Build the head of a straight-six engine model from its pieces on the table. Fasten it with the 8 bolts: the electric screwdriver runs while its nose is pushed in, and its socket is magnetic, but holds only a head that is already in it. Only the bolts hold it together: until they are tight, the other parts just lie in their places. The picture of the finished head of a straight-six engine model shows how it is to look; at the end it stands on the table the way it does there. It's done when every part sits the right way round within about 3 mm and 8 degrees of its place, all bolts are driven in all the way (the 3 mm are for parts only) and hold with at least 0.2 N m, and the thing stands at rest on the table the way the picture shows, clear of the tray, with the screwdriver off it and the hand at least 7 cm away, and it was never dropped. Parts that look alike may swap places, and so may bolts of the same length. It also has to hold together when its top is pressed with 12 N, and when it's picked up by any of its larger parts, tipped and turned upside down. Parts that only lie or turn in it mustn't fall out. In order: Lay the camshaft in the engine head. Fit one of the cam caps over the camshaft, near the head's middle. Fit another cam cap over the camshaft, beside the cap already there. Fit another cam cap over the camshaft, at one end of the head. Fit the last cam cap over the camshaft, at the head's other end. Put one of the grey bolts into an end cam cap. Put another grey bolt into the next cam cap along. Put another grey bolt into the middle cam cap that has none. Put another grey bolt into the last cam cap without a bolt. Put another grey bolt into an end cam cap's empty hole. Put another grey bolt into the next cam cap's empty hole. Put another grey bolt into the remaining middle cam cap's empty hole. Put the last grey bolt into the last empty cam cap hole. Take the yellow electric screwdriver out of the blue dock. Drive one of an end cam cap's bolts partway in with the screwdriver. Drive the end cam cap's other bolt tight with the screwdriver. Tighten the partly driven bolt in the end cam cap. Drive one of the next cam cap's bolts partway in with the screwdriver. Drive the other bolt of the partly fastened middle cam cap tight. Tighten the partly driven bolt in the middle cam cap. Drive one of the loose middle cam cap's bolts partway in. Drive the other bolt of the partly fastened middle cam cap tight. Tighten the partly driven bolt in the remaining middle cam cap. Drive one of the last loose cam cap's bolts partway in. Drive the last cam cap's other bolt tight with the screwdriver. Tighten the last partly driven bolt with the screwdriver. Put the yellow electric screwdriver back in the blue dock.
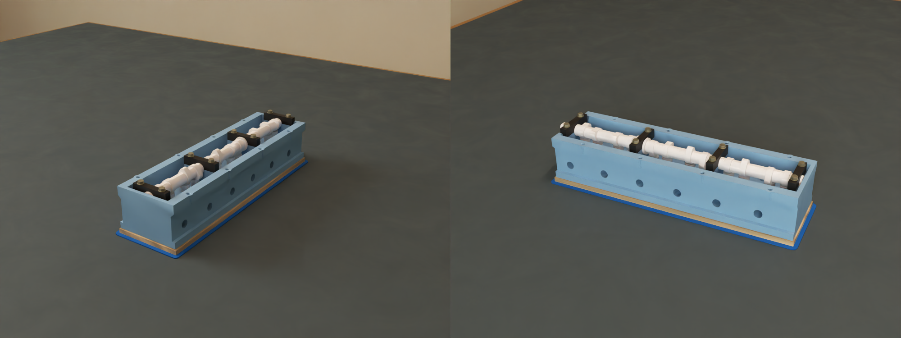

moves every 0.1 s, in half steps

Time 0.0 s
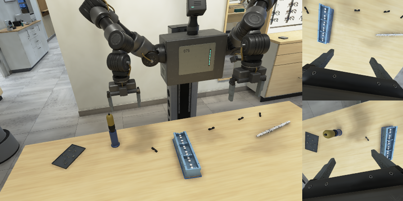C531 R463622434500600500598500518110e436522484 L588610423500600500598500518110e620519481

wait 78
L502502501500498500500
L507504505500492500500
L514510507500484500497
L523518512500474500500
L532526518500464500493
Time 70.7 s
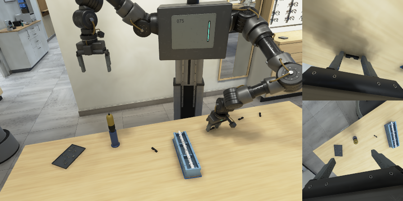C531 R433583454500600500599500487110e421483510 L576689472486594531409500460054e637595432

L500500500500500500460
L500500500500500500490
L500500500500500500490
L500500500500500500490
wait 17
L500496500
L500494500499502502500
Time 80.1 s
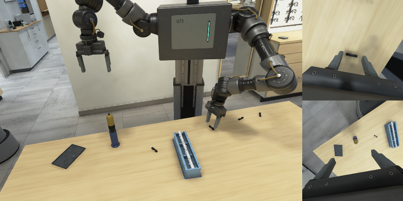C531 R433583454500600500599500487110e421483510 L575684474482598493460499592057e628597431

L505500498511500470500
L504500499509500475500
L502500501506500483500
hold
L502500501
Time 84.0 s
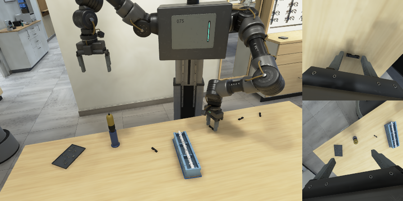C531 R433583454500600500599500487110e421483510 L576689474500600501461500592054e613596430

L500500500500500500460
L499500502499500502460
L500500500500500500490
L500500500500500500490
L500500500500500500490
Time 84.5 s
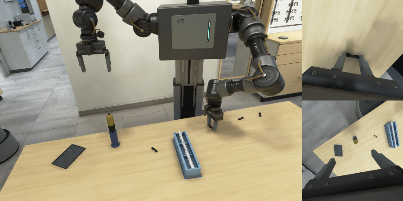C531 R433583455500600500599500487110e421483510 L576689474500600501461500592039e614596430

hold
hold
L500500500
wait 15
L500498500
L500496500
L500492500
L500488500
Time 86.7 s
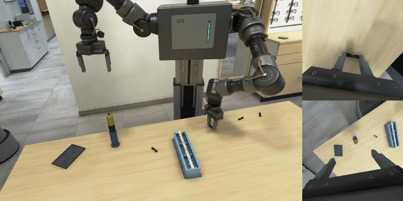C531 R433583454500600500599500487110e421483510 L576687474500600501461500592039e613595430

L497480497500498500500
L490472492500492500500
L478466484500484500500
L467464474498476499500
L456462463500466500500
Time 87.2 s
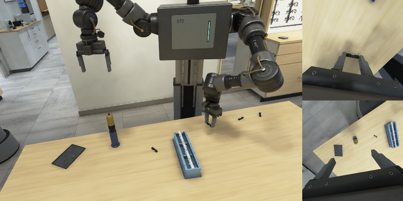C531 R433583455500600500599500487110e421483510 L571679470500600500448500586039e609590427

L446462455501458498500
L436464448500452500500
L431466444500448500500e454444486
L428470441500446500500e450438486
L425472435500444500500
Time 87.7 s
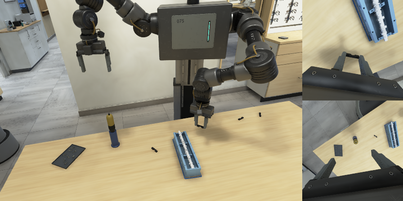C531 R433583454500600500599500487110e421483510 L553671455500600500416500554039e599577423

L427478436500444500500
L425482435499442502500
L431488437497446501500
L436494441498448499500
L447502452500456500500
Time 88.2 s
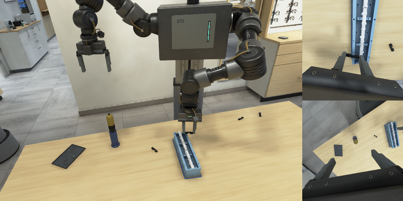C531 R433583454500600500599500487110e421483510 L537667440500600500401500511039e589573425

L456512461499464502500
L469518472497474501500
L481520483498484499500
L491518490
L498514495499498502500
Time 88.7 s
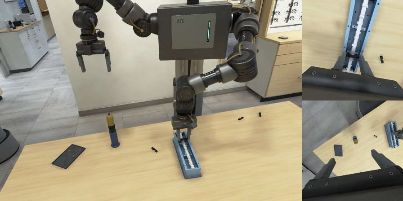C531 R433583454500600500599500487110e421483510 L529672434500600500401500489039e583576428

L500508500
L500504500
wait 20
L502500501
L502502501
L502506501501500498500
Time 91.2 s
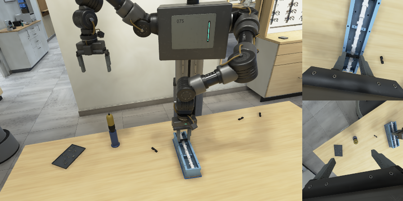C531 R433583454500600500599500487110e421483510 L529673434499600500401499489039e584577428

L502510501
L500510500
L500508500
L499506502
hold
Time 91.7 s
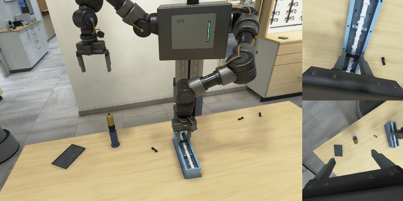C531 R433583454500600500599500487110e421483510 L529675434500600500401500489039e583579428

L500502500
L500502500
L500504500
L500504500
L500504500
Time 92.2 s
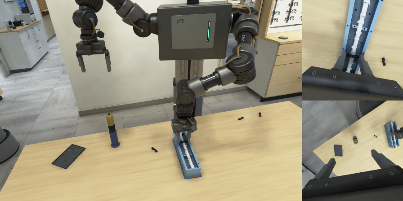C531 R433583454500600500599500487110e421483510 L529676434500600500401500489039e583579429

L500504500
L500504500
L502504501
hold
hold
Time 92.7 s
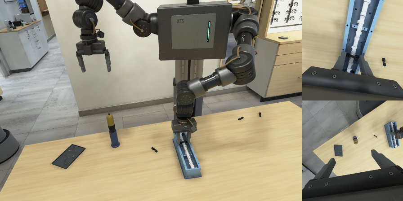C531 R433583455500600500599500487110e421483510 L529677434500600500401500489039e583580429

hold
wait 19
L502502501500500500515
L502502501500500500507
hold
hold
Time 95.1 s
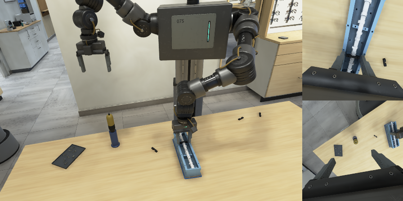C531 R433583454500600500599500487110e421483510 L529677434500600500401500489046e583580429

hold
hold
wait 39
L500498500
L500494500
L500490500
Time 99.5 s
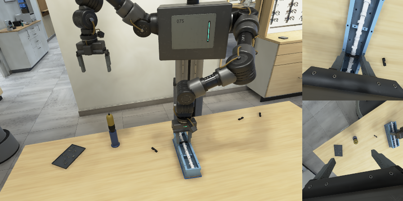C531 R433583454500600500599500487110e421483510 L529676434500600500401500489046e583580429

L500488500
L503484503
L511482506502498501500
L523484512502496501500
L535488521504496501504
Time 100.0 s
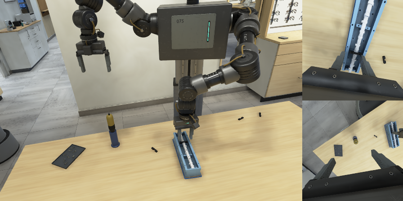C531 R433583455500600500599500487110e421483510 L532672436500600501401500488046e586578427

L549494530506494502500e550500484
L563500537506492502500
L574504543507492505500
L581508548507492505500
L584510551508492503500
